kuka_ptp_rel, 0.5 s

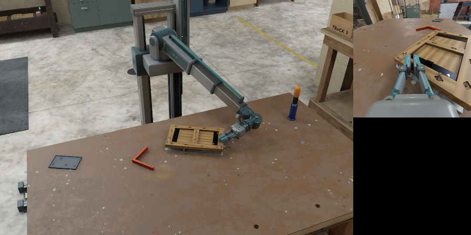R joints -24 71 184 184 -77 -98 -69, 809 101 60, 21 -97 -16, -98 -21 1, 6. Torso joints 640. Base. Camera 2134 -567 1209, -79 25 -56, 31 95 -2

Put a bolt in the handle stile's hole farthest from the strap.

GRIP(21.0)
